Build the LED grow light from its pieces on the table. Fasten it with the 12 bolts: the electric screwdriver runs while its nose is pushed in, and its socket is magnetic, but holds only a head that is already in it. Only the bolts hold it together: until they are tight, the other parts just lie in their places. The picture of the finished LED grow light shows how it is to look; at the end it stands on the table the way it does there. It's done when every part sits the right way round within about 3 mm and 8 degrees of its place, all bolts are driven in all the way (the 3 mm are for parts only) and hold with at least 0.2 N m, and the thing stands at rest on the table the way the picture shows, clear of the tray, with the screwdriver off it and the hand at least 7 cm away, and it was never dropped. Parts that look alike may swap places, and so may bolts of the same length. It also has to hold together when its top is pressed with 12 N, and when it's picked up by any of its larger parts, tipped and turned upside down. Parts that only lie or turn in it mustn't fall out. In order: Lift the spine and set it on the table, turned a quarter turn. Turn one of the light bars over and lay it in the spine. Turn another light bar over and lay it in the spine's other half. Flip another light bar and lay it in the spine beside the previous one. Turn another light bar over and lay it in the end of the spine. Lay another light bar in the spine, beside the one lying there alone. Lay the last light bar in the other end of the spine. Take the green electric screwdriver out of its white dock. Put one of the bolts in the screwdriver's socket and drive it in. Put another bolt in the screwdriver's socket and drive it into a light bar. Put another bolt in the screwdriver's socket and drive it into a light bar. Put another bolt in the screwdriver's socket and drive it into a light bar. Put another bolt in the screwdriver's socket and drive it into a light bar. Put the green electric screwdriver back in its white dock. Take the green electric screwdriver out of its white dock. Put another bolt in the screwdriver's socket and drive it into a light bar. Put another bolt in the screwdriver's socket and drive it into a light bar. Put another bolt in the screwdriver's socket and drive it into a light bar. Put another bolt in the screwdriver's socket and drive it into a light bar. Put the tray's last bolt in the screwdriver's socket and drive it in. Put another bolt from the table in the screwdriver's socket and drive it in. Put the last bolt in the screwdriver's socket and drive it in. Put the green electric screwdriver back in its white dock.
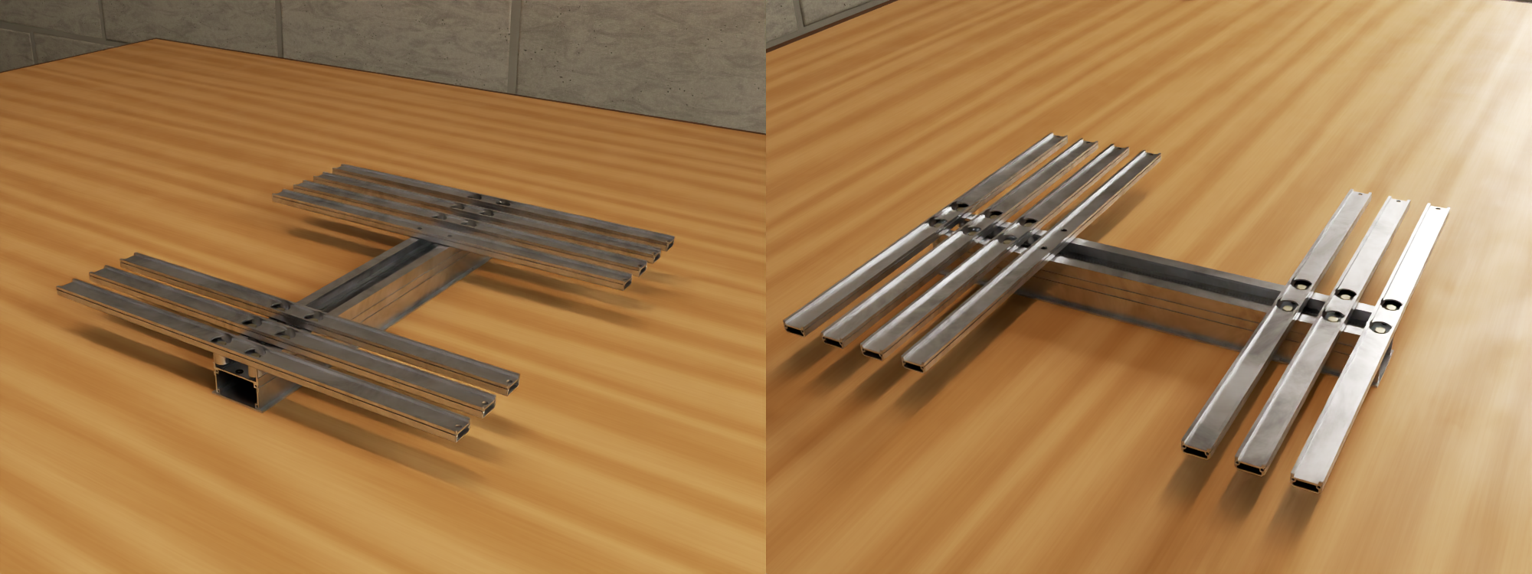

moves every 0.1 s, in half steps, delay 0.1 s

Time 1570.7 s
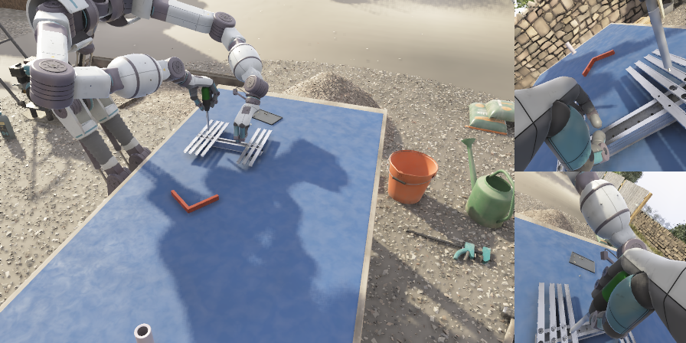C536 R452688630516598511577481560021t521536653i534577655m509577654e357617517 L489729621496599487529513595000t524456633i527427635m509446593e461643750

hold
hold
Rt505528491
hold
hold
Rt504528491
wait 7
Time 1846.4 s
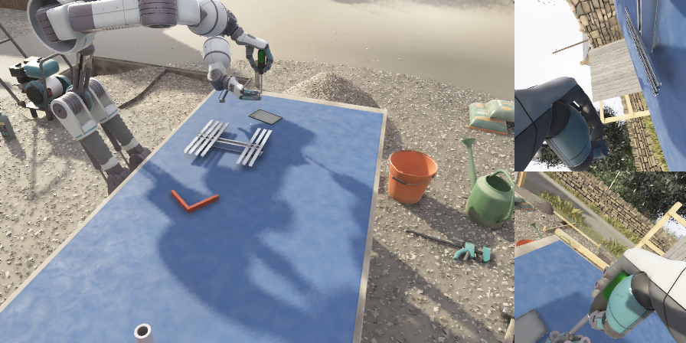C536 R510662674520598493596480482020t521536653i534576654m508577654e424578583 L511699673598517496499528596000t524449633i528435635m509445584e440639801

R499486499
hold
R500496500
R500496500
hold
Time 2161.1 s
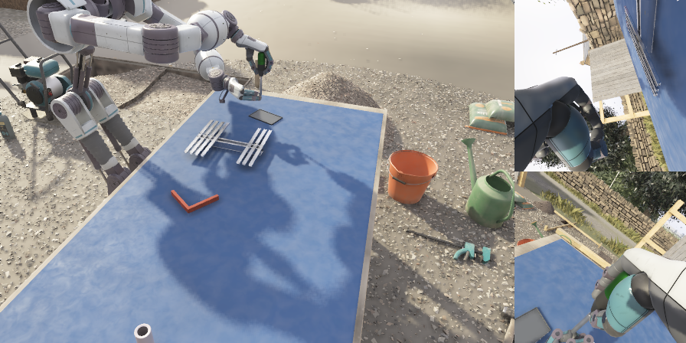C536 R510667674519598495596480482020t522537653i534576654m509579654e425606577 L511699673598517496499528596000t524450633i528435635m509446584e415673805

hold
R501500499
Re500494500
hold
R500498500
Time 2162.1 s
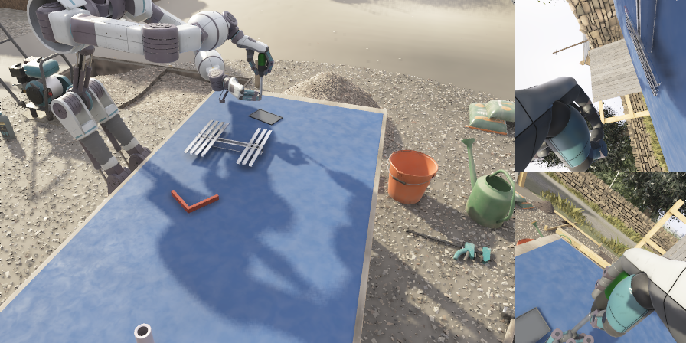C536 R510667674519598495596480482020t522537653i534576654m509579654e425606577 L511699673598517496499528596000t524450633i528435635m509446584e415673805

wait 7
R499498501
R499500501
R499500501501490501500
R499500499501478501500
R498500496500470500500
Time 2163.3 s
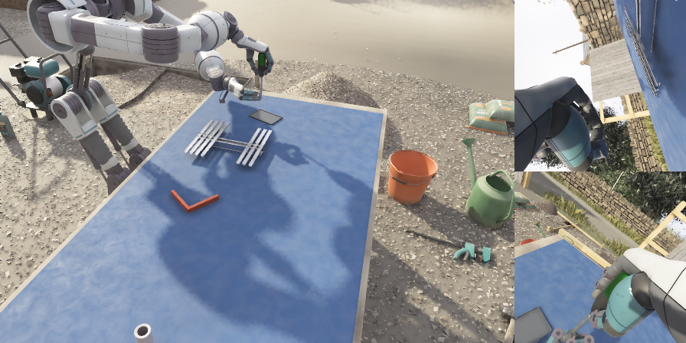C536 R510667674519598496598481491020t522537653i534576654m509579654e424606575 L512699673598517496499528596000t524450633i528435635m509446584e415673805

R498500496501468499500
R497500497501466499500e481496465
R497500497501468501500 Lt501497498
R499498499501468501500
R500500497501468501500m499484493
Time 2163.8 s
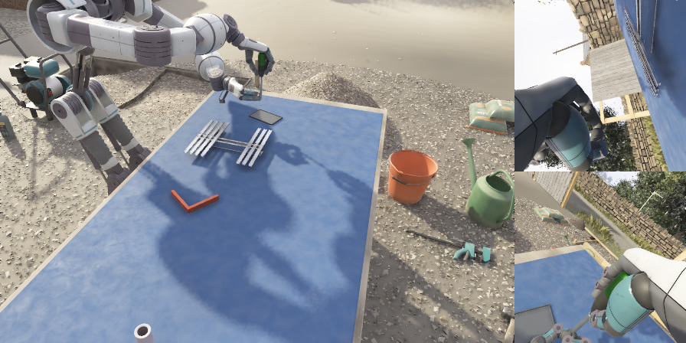C536 R510667674519598501597481516020t522537653i534576654m509579654e420605567 L511699673598517496499528596000t524450633i528435635m509446584e415673805

R498500496501466499500
R498500496501466499500e484492474
R498500496501466501500
R499498499501466501500
R499498499501468501500
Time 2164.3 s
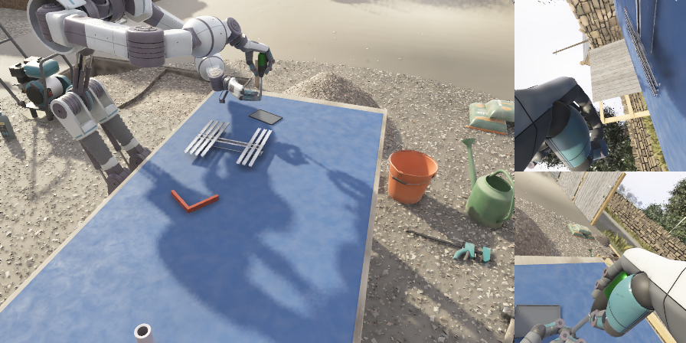C536 R509667674518598507587481546020t522537653i534576654m509579654e416603561 L511699673598517496499528596000t524450633i528435635m509446584e415673805

R500500497501468501500
R500500497501468501500e493482493
R500500497501466501500
R500500497500466500500
R500504497501468501500
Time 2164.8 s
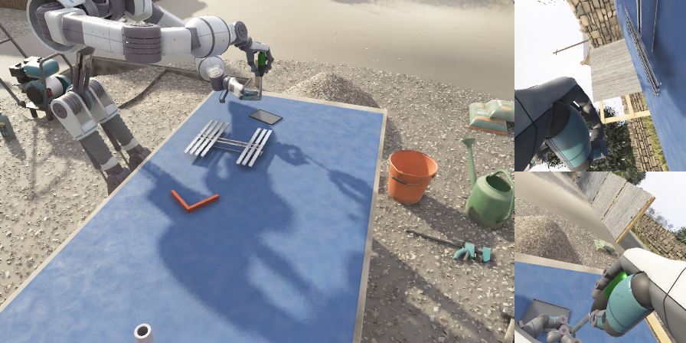C536 R509667674515598512570481569020t522537653i534576654m509579654e415600560 L511700673598517496499528596000t524450633i528435635m509446584e415673805

R500500497501468501500
R501498496501468501500e501524499
R500500497500468500500
R500500497500468500500
R501498499500468500500
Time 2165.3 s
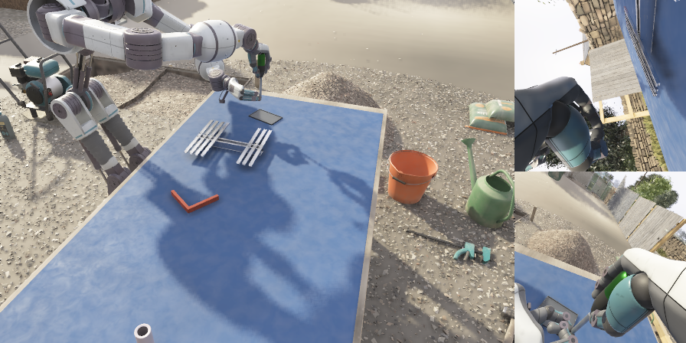C536 R509667673511598515551481584020t522537653i534576654m509579654e415607560 L511699673598517496499528596000t524450633i528435635m509446584e415673805

R501500499501466501500
R500500500501466501500e509542520
R500500500501466501500
R501500499500468500500
R501502499500468500500
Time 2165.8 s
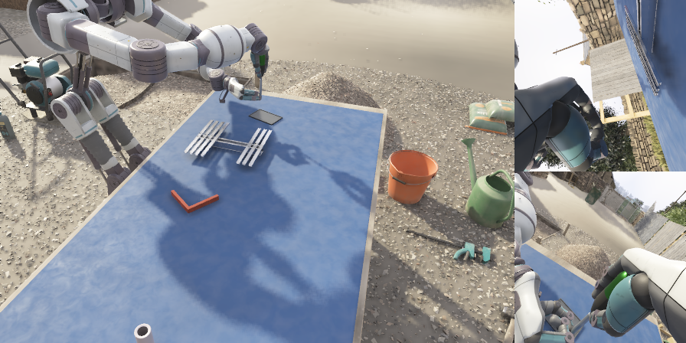C536 R509667673506598519522480596020t522537653i534576654m509579654e417618564 L511700673598517496499528596000t524450633i528435635m509446584e415673805

R501500499500468500500i498489497
R501498499499468501500e521510536
R501500501499468501500
R503498500499468501500
R503500500499468501500t502528490m499485493
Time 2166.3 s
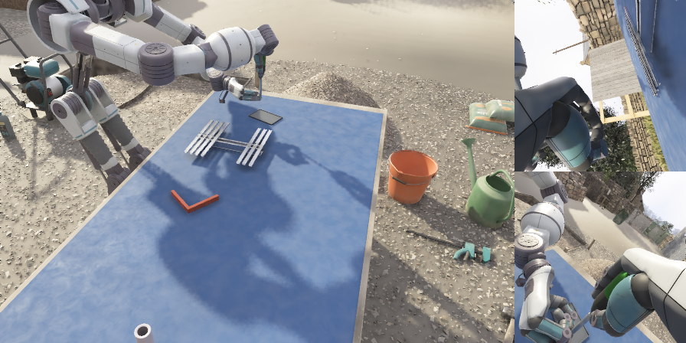C536 R510667673500598520494480598020t522537653i534576655m509579654e422622573 L511699673598517496499528596000t524450633i528435635m509446584e415673805

R501500499497468500500e523496546
R500500500499476499500
R500498500t502528491
R500496500499498501500
R500492500
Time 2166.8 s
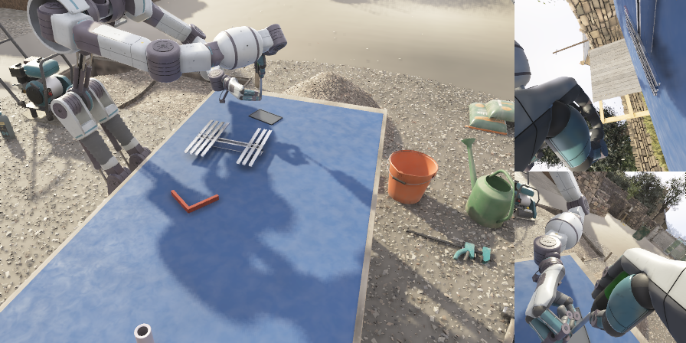C536 R510667673498598520481480596020t522537653i534576655m509579654e425622580 L511699673598517496499528596000t524450633i528435635m509446584e415673805

R500490500
R500488500t502527491i498490497m499485494
R500480500
R500472500m499486494
R500472500
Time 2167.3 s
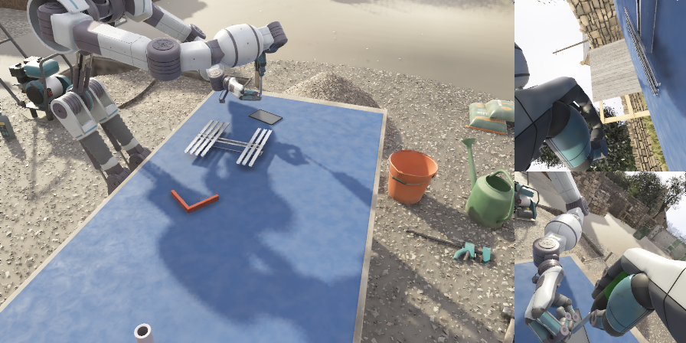C536 R510663673498598519481481596020t522537653i534576655m509579654e426620580 L512699673598517496499528596000t524450633i528435635m509446584e415673805

R500476500
R500486500
R500492500
Rt501526491e500492497
hold
